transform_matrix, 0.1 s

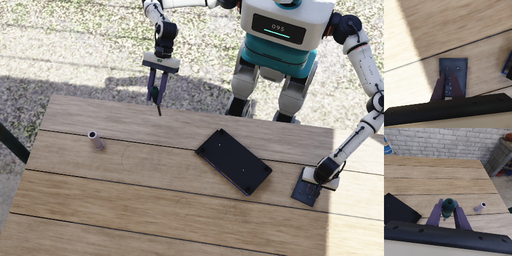R 556 -334 339, 71 5 -70, 7 -100 0, 31. L 551 342 41, -1 0 -100, 8 -100 0, 14. Base. Camera 1207 166 1661, -40 -22 -89, -41 91 -4
right matrix: 0.703 0.072 0.708 0.556 0.049 -0.997 0.053 -0.334 0.710 -0.002 -0.704 0.339; gripper: 0.031
left matrix: 0.997 0.083 -0.006 0.551 0.083 -0.997 -0.002 0.342 -0.006 0.001 -1.000 0.041; gripper: 0.014
base: 0.000 0.000 0.000

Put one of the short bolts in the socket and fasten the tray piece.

right matrix: 0.702 0.072 0.708 0.556 0.049 -0.997 0.053 -0.334 0.710 -0.002 -0.704 0.340; gripper: 0.021
left matrix: 0.996 0.087 -0.002 0.552 0.087 -0.996 -0.001 0.342 -0.002 0.000 -1.000 0.033; gripper: 0.009
